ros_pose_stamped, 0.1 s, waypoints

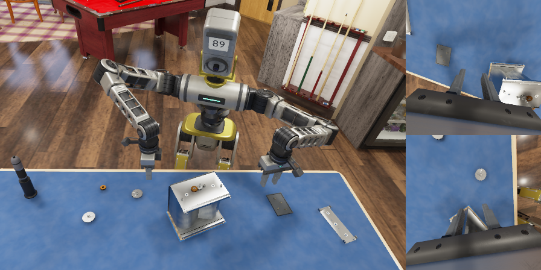R 441 -175 960, 0 1 -100, -98 -22 0, 41. L 432 268 1022, 0 0 -100, 47 -88 0, 37. Base. Camera 1137 60 1759, -77 -6 -63, -16 98 11
right_pose: {position: {x: 0.4414, y: -0.1750, z: 0.9599}, orientation: {x: -0.780, y: 0.626, z: 0.001, w: 0.004}}
right_gripper: {position: 0.0409}
left_pose: {position: {x: 0.4322, y: 0.2685, z: 1.0223}, orientation: {x: 0.970, y: 0.242, z: -0.001, w: 0.002}}
left_gripper: {position: 0.0367}
base: {forward: 0.0000, left: 0.0000, turn_left: 0.000}

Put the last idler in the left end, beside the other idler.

right_pose: {position: {x: 0.4280, y: -0.2653, z: 0.9233}, orientation: {x: -0.727, y: 0.687, z: 0.003, w: 0.003}}
right_gripper: {position: 0.0369}
left_pose: {position: {x: 0.4323, y: 0.2682, z: 1.0222}, orientation: {x: 0.972, y: 0.237, z: -0.002, w: 0.003}}
